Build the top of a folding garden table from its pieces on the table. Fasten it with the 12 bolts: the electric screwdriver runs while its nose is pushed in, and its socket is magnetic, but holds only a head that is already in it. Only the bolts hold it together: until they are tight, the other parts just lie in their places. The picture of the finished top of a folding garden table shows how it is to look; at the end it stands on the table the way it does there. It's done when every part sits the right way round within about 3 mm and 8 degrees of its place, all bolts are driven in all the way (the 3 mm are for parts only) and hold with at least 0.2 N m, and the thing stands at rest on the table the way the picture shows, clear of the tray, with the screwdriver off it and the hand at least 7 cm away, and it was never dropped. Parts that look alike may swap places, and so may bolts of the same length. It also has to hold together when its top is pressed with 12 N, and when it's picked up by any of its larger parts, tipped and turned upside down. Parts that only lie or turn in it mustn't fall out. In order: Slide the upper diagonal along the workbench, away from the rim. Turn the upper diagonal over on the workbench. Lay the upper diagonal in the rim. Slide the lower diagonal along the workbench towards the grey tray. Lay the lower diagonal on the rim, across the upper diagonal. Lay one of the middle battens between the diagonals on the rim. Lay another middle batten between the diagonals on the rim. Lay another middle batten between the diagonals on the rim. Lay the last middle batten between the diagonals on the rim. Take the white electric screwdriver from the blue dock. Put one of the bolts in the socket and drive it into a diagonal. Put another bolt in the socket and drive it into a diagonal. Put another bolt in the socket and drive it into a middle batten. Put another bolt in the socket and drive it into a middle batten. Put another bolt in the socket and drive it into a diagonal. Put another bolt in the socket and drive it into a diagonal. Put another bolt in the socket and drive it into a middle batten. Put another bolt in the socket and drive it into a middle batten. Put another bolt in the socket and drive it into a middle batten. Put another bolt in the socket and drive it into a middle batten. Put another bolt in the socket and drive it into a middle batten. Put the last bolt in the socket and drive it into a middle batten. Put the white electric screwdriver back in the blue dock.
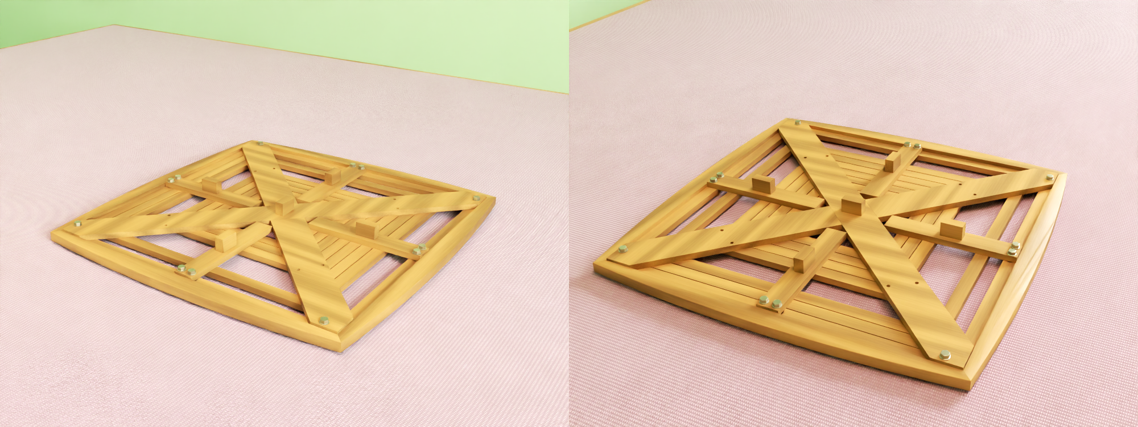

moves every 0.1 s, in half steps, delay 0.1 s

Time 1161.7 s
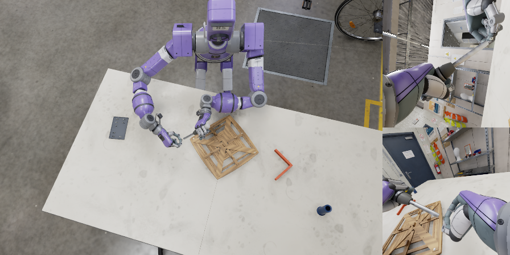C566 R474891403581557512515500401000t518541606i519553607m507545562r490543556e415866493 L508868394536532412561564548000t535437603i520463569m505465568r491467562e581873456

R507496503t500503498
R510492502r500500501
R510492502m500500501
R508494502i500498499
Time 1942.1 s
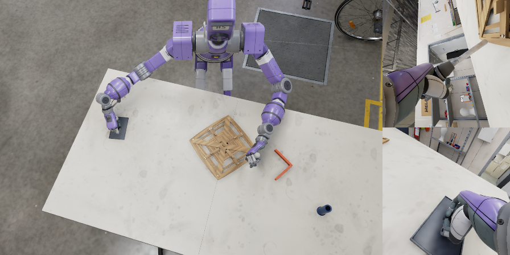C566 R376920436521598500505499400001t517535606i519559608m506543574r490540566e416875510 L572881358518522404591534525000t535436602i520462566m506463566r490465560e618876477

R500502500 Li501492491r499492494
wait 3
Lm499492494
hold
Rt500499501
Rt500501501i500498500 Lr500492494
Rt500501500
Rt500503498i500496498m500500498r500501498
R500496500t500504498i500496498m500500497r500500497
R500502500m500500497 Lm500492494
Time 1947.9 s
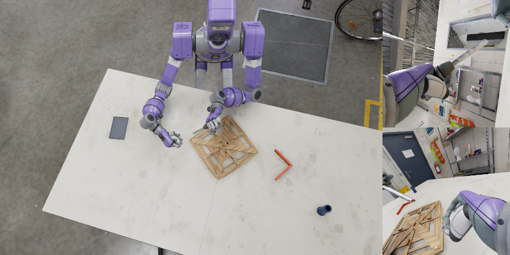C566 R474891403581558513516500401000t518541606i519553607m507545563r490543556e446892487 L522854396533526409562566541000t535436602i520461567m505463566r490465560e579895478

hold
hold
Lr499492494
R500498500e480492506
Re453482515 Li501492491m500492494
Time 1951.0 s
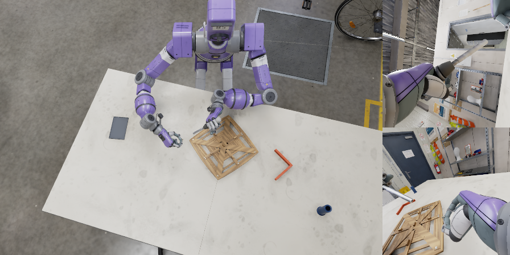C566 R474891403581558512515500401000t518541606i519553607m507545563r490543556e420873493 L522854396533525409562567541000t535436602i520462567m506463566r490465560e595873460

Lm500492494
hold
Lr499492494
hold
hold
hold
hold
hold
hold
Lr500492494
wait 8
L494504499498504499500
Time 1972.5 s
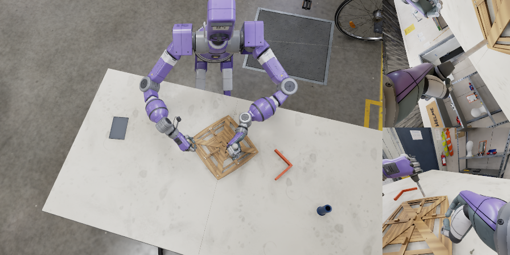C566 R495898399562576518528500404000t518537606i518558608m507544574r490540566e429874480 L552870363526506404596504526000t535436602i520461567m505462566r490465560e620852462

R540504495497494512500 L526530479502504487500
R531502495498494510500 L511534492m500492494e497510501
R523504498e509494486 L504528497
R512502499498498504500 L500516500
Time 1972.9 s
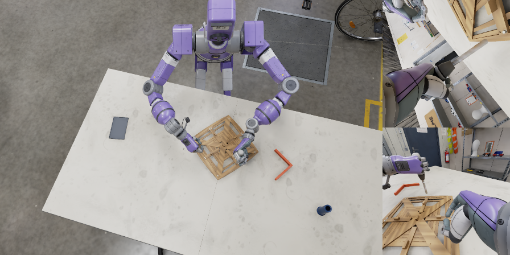C566 R503899398555581519532500405000t518537606i518558608m507544574r490540566e433873476 L557876359524505403597495524000t535436602i520461567m506462566r490465560e620854463

L500504500
hold
Lm499492494
hold
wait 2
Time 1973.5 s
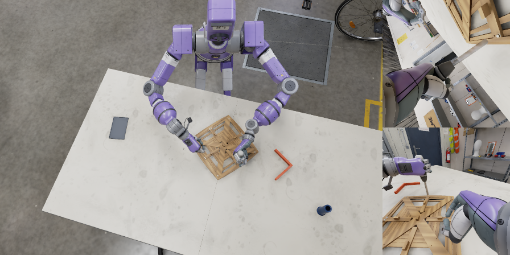C566 R504899398554582519533500405000t518537606i518558608m507544574r490540566e433873475 L557878359524505403597496524000t535436602i520461567m505462566r490465560e620854463

hold
hold
hold
hold
hold
Lm500493493
hold
hold
hold
hold
hold
hold
Lm500492494
hold
hold
hold
hold
hold
hold
hold
Lr499493494
hold
hold
hold
hold
hold
hold
hold
hold
hold
hold
hold
hold
hold
hold
hold
hold
hold
hold
hold
hold
hold
hold
hold
hold
hold
Lr500493493
hold
hold
hold
hold
hold
hold
Lr499492494
hold
hold
hold
hold
hold
hold
hold
hold
hold
hold
hold
hold
hold
hold
hold
hold
hold
hold
hold
hold
hold
hold
hold
Lr499492494
hold
hold
hold
hold
hold
hold
hold
hold
hold
hold
hold
hold
hold
hold
hold
hold
hold
hold
hold
hold
Lm500493493
hold
hold
hold
hold
hold
hold
Lm500492494
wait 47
R491502500499498502500
R474504499495492506500
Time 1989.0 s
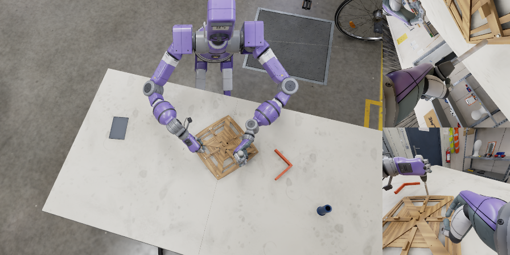C566 R504899398554582519533500405000t518537606i518558608m507544574r490540566e433873475 L557878359524505403597496524000t535436602i520461567m506462566r490465560e620854463

R455508496491484514500 Lm499492494
R441512498489476519500
R432514499487472523500
R430514498487472523500
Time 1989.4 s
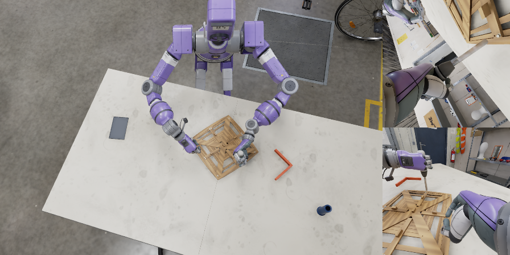C566 R493901397543588520545498411000t518537606i518558608m507544574r490540566e430870476 L557878359524505403597496524000t535436602i520461567m505462566r490465560e620854463

R429512495487470523500
R427512496485470522500
R435520498486472520500 Lm500492493
R439538498489476519500 Lr500492493
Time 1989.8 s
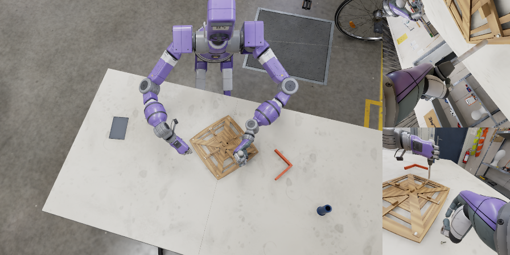C566 R478904396525595517563498422000t518537606i518558608m507544574r490540566e428867475 L557878359524505403597496524000t535436602i520461567m505462566r490465560e620854463

R459550498493484514500
R479554499
R496540498 Lm500492494
R500520500
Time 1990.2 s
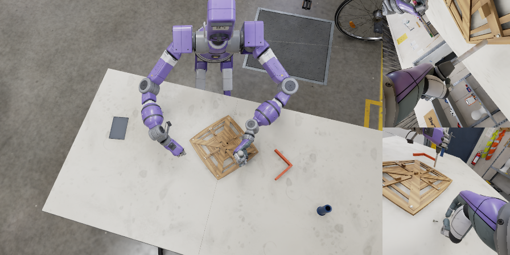C566 R470914396516598515570500429000t518537606i518558608m507544574r490540566e429869476 L557878359524505403597496524000t535436602i520461567m505462566r491465560e620854463

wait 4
Lm501492494r499492494
hold
hold
hold
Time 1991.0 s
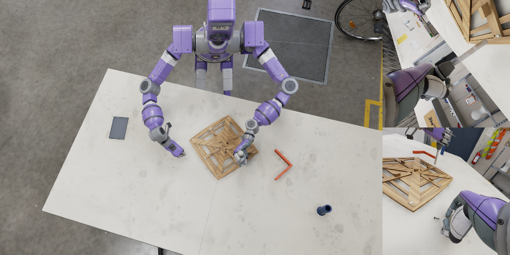C566 R470916396515598515570500429000t518537606i518558608m507544574r490540566e429869476 L557878359524505403597496524000t535436602i520462566m505462566r491465560e620854463

hold
Lm499492493
Li500492490
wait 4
Lm500492494
Li501492491
R506502505t500499500
R519508516497502501500
R524516520
R516520517
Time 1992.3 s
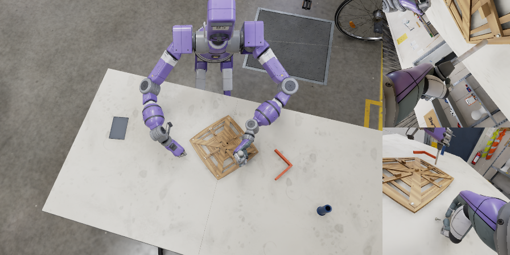C566 R473917398515598514569499428000t518536606i518558608m507544574r490540566e428870478 L557878359524505403597496524000t535436602i520462566m505462566r491465560e620854463

R506520507 Lr499492494
R501516503
R500510500
R500504500500502500500
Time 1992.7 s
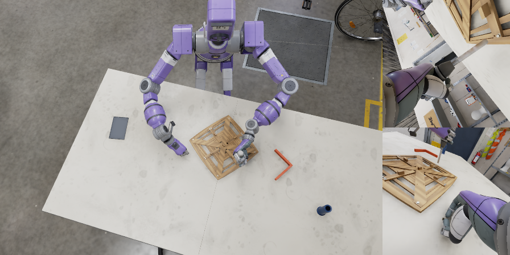C566 R474920399515598514569499428000t518536606i518558608m507544574r490540566e428872479 L557878359524505403597496524000t535436602i520462566m505462566r490465560e620854463

hold
hold
Li501492491
Rt499500500
hold
R499502502t499500501
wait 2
Ri500499500
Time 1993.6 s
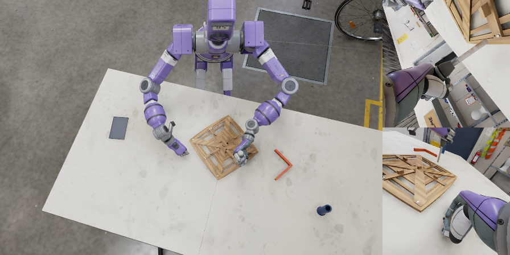C566 R474921399515598513569499427000t517537606i518557608m507544574r490540566e428872479 L557878359524505403597496524000t535436602i520462567m505462566r490465560e620854463

Rt501500500
Rt501502498i501496498m500500499r500500498
Rt501504498i501495498m500500497r500500497
hold
Rm500500497r500500497
R502502501m500500497r500500497
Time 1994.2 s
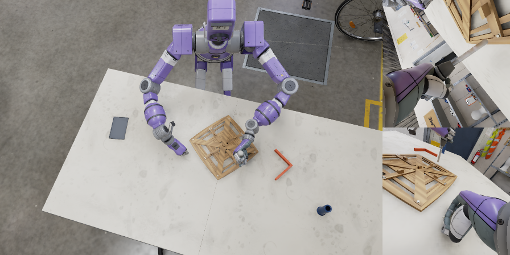C566 R474921399515598514569499427000t518539605i519553606m507544571r490540563e428872479 L557878359524505403597496524000t535436602i520462567m505462566r490465560e620854463

Rm500500497
Rt500502500i500498500m500500497r500500497
Rm500500497r500501498
Rr500501498
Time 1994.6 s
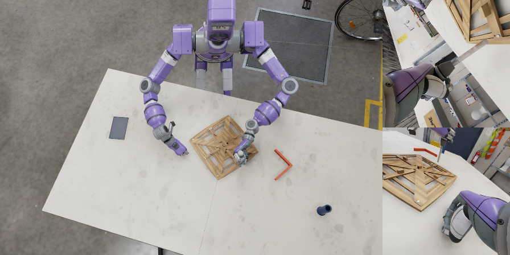C566 R474921399515598513569499427000t518539605i519553607m507544567r490541559e428872479 L557877359524505403597496524000t535436602i520462567m505462566r490465560e620854463

R500504500t500503499m500501498r500501499
R500502500r500501499
hold
Ri500498499
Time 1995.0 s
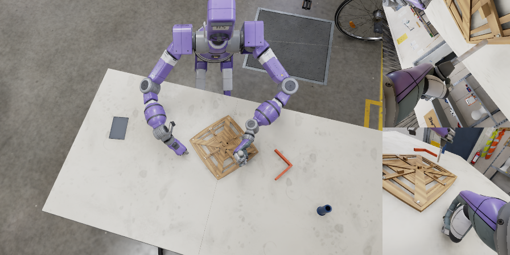C566 R474921399515598513569499427000t518540605i519553607m507545565r490542558e428872479 L557878359524505403597496524000t535436602i520461567m505462566r490465560e620854463

hold
Lm501492493
hold
Re522528504
hold
Rt500503499i500497499 Lm500492494
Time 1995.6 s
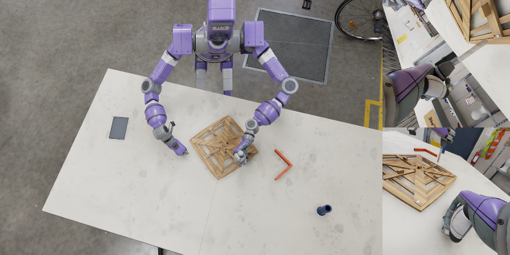C566 R474921399515598513569499427000t518540605i519553607m507545565r490542558e431875480 L557877359524505403597496524000t535436602i520461566m506462566r490465560e620854463

Rm500500499r500501499
hold
R500498500t501504498i501497498m500500498r500501498 L496496503m499492494
R499484502501502498500 L492486507500498504500
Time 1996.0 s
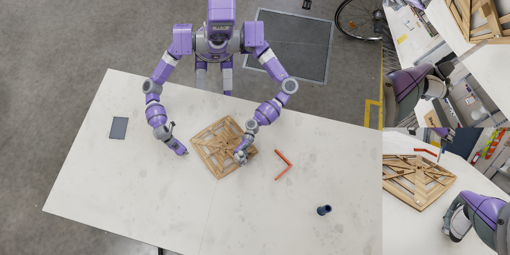C566 R474921399515598514569499427000t518540605i519553607m507545564r490543557e431875480 L557877359524505403597496524000t535436602i520461567m506462566r490465560e620854463

R499470502503506493500 L484474515501496512500
R496464503508512484500 L470466530501494521500
R496464503511518477500 L458466542502492528500
R494466504513522473500 L452468550502492532500
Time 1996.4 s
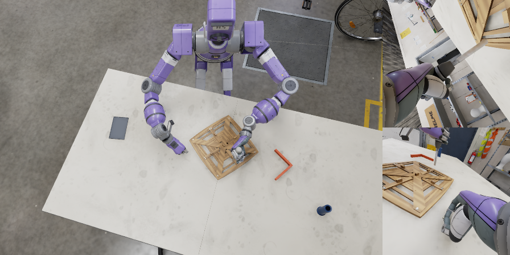C566 R474914400526595516562496422000t518540605i520553607m507545563r490543556e429874481 L551872365527509404596508528000t535436602i520461567m505462566r490465560e619855463

R496466505515524474500t500503499 L451468552502492534500e487516496
R496464505516524472500 L449466551500490533500
R496464505514524471500 L445464551500490533500
R496464505514522471500 L445464549500490533500
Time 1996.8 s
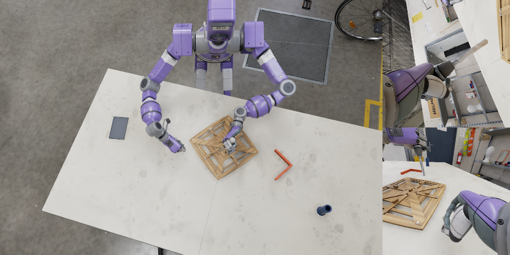C566 R474906401548586519547494412000t518540605i520553607m507545563r490543556e427875484 L541865376530516406589531534000t535436602i520461567m505462566r490465560e615859462

R495464506514522471500 L447464550497490534500m500493493
R495464506514524471500 L447468550497490534500r499493493
R497466507513524473500 L449470551498490532500e446530488
R497464507516524472500 L448466553497490534500
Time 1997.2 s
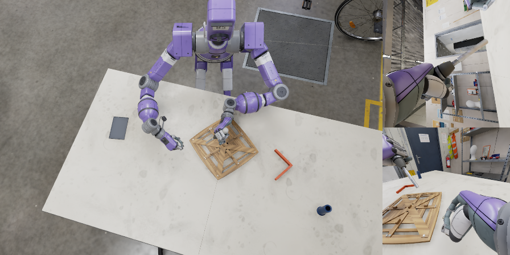C566 R474898402567572517530495405000t518540605i520553607m507545563r490543556e425876489 L530858387532522408576551539000t535436602i520462566m505463566r490465560e606866460

R497466505515522474500 L453468548496490531500
R497472505511518477500 L461472539497492525500
R497480505509514482500 L474482527497494516500
R500488504505508489500 L486490515
